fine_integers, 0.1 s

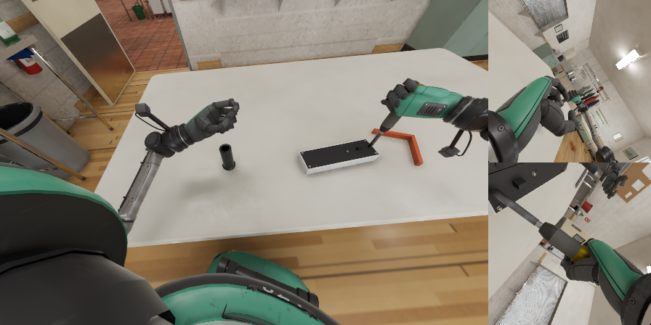R 689 -209 197, 93 34 -10, -35 93 -7, 0, tips 34 65 102, 20 36 71, 5 35 70, -9 31 65, -21 30 63. L 422 165 236, -9 -96 27, -100 8 -5, 15, tips 18 -26 107, 18 -68 108, 6 -44 74, -9 -41 66, -21 -39 59. Base. Head 20 46. Camera 142 28 487, 53 24 -82, 34 -94 -6
68923,-20935,19719,-3515,16371,2085,0,3448,6459,10183,1955,3573,7107,522,3470,7039,-890,3069,6520,-2145,2997,6287,42170,16456,23640,9242,-10758,12943,1510,1755,-2578,10660,1754,-6826,10776,633,-4350,7440,-947,-4060,6634,-2136,-3935,5942,0,0,0,3483,8037

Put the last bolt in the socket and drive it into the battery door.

68993,-20822,18481,-3394,16139,2175,0,3252,7361,9678,2089,4345,5595,522,4471,5439,-1049,4364,5329,-2086,3884,4782,42391,16392,23558,9257,-10745,12923,1508,1762,-2624,10649,1756,-6831,10773,630,-4355,7391,-947,-4061,6646,-2108,-3944,5901,3,-4,0,3482,8048
